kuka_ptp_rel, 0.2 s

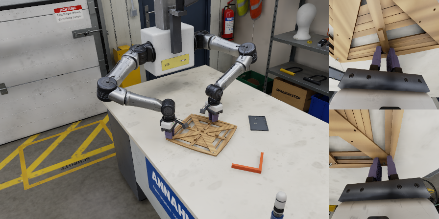R joints 78 55 -100 110 -104 74 -159, 465 -280 27, -1 0 -100, 60 -80 0, 17. L joints 90 15 -115 98 86 -65 -2, 470 13 29, 0 0 -100, -100 -6 0, 17. Torso joints 257. Base. Camera 1524 -851 896, -77 40 -51, 49 87 -6

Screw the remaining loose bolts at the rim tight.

R: GRIP(6.3)
L: PTP_REL {A1 0.81, A2 0.35, A3 0.66, A4 0.44, A5 0.79, A6 -0.77, A7 0.71}
